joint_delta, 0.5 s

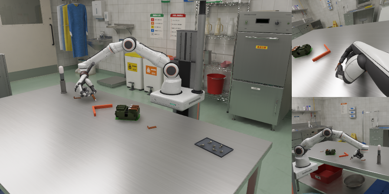R joints 58 54 68 -94 -105 147, 527 -358 35, -8 73 -68, 99 12 1, 0, tips 24 52 154, 26 81 157, 9 63 94, -14 59 84, -30 57 76. Torso joints 375. Base. Camera 1531 1021 598, -71 -62 -33, -65 76 -1

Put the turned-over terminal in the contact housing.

R500499501500501500510t500490500i499509499m500500502r500499502l500500500 B500500500
